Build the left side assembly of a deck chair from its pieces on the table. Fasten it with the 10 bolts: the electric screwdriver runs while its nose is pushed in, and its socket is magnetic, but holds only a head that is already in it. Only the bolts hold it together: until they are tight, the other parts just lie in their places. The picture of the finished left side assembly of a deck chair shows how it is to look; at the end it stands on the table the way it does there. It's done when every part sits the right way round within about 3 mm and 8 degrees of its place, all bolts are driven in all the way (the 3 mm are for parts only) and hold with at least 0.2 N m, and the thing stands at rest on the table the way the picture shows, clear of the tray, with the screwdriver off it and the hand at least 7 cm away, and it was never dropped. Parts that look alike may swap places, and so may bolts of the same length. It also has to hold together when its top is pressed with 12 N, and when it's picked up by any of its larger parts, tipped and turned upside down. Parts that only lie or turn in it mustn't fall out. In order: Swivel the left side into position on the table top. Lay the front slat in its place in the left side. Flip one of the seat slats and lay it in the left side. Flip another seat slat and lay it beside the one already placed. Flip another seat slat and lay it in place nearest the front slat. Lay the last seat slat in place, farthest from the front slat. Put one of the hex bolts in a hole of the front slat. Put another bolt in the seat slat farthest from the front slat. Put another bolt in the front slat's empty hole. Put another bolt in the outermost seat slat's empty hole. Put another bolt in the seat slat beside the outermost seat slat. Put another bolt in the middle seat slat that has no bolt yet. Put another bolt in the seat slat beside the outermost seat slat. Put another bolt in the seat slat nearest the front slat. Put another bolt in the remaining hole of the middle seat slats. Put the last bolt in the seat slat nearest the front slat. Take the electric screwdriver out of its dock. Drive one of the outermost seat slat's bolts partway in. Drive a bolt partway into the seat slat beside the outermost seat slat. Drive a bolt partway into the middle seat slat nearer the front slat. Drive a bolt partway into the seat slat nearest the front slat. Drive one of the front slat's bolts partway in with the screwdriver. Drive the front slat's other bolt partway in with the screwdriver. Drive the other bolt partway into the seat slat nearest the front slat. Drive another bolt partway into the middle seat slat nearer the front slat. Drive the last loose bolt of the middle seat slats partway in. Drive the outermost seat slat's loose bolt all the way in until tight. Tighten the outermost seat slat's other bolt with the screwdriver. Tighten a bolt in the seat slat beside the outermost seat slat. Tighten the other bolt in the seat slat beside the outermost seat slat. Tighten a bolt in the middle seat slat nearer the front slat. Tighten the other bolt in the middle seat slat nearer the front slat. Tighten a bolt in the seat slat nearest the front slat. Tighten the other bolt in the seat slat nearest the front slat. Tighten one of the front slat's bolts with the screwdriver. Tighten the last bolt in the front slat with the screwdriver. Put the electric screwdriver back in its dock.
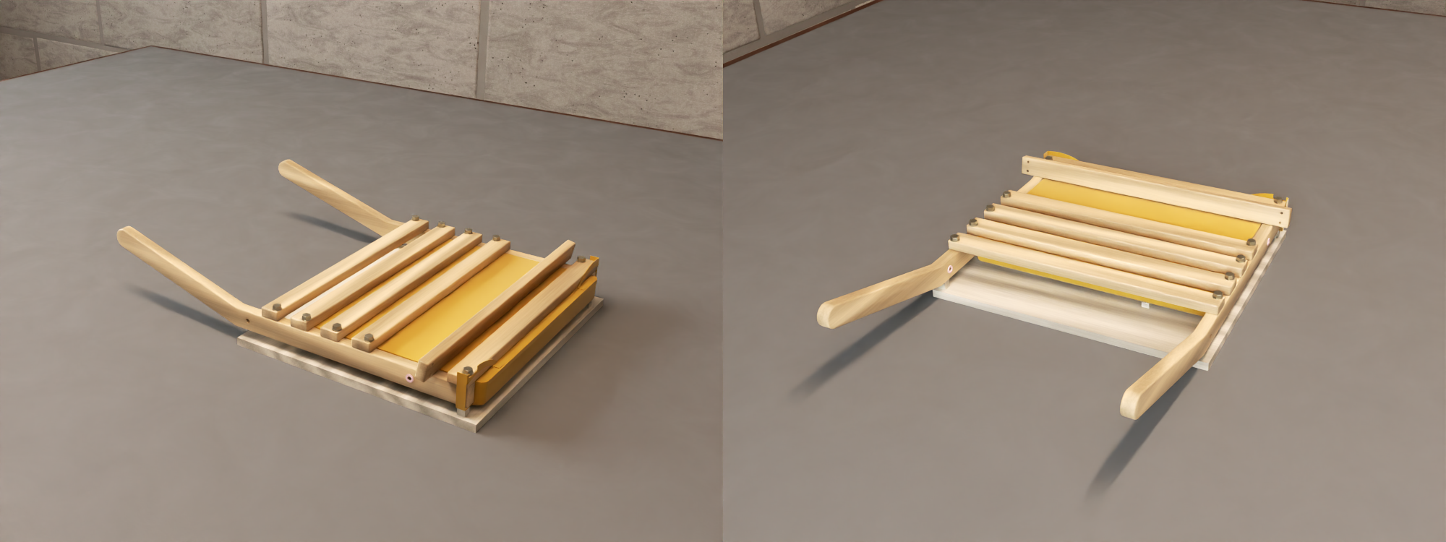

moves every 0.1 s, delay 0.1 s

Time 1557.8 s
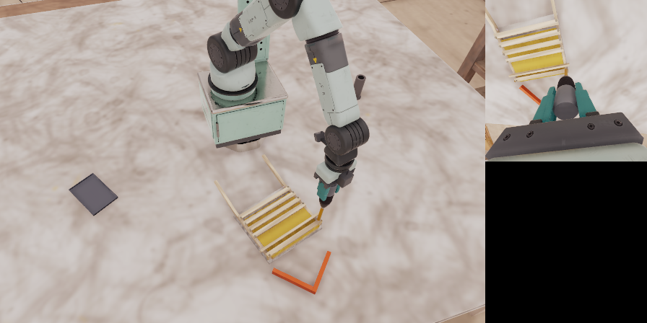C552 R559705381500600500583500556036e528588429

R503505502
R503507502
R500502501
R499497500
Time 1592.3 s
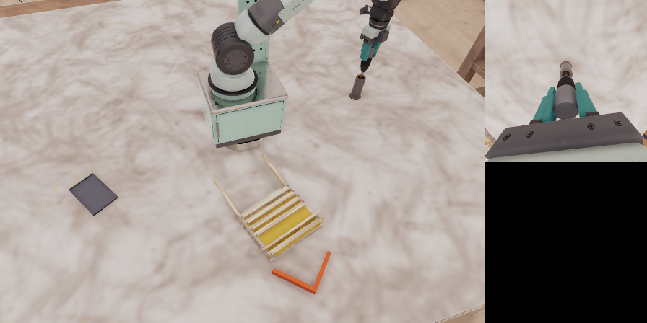C552 R618705534500600500583500556036e562601496

R499513500
R499509501
R500508500
R500505500
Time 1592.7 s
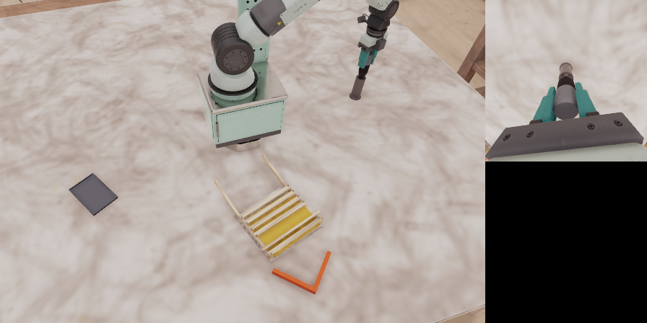C552 R618712534501600500583500556036e565604497

hold
hold
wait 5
R500500500500500500518
hold
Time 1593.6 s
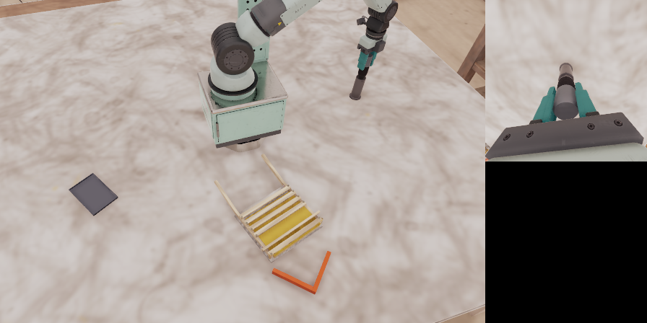C552 R618714534501600500583500556036e565605497

hold
hold
hold
hold
hold
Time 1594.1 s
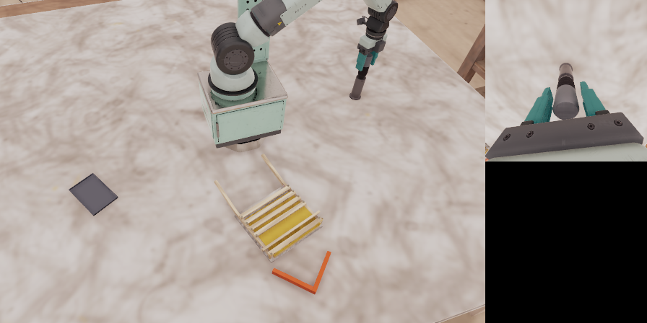C552 R618714534501600500583500556054e565605497

hold
R500498500500500501505
R500488501
R500476501500500500511
R500467500
R500465498500500500505
